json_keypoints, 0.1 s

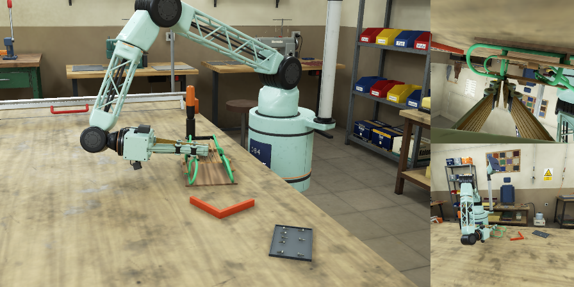R 624 191 101, -75 66 -9, -66 -75 -3, 6. Base. Camera 1497 1235 547, -64 -71 -30, -75 66 1
{"arm": {"points": [714.2, 111.7, 111.2, 632.9, 200.3, 101.0, 616.0, 181.0, 100.3]}, "base": [0.0, 0.0, 0.000]}

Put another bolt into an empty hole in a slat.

{"arm": {"points": [714.1, 111.7, 110.3, 631.0, 198.2, 99.6, 617.8, 183.1, 99.0]}}
